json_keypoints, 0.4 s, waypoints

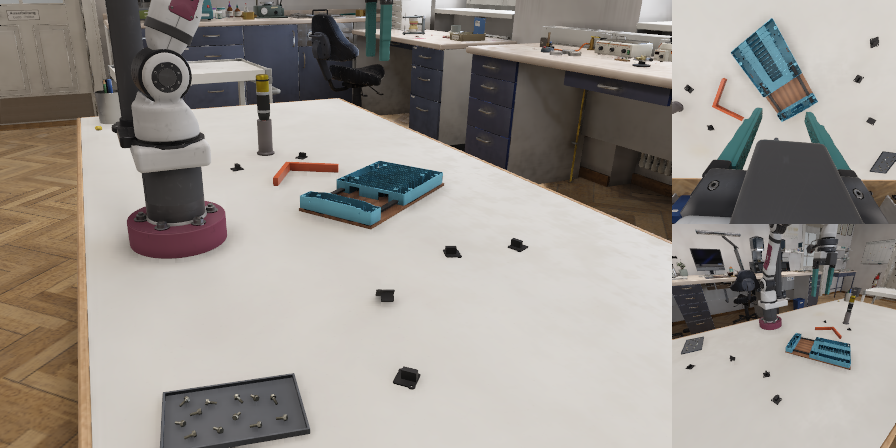R 407 39 1065, 0 1 -100, -9 -100 -1, 63. Camera -106 -1009 1186, 35 86 -38, 93 -38 0
{"arm": {"points": [406.7, 38.1, 1184.9, 410.6, 80.4, 1065.2, 403.1, -2.2, 1064.6]}}

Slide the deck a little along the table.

{"arm": {"points": [340.0, 3.7, 1172.7, 365.2, 33.8, 1052.8, 314.9, -25.7, 1052.6]}}
